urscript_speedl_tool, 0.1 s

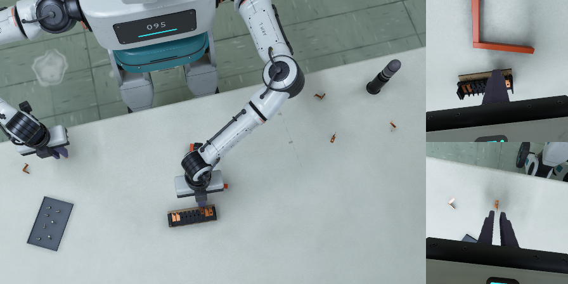R -458 1209 317, 0 100 0, 97 0 26, 14. L -27 1240 174, 3 98 -21, 99 0 16, 0. Base. Camera 1278, 1 96 28, 100 -1 0

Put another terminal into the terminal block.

speedl(in_tool([0.000, 0.000, 0.000, 0.00, 0.00, 0.00]), a=5) # right
rq_move(227) # right
speedl(in_tool([-0.006, 0.004, 0.006, 0.00, 0.00, 0.00]), a=5) # left
rq_move(255) # left
set_base([0.000, 0.000, 0.00])
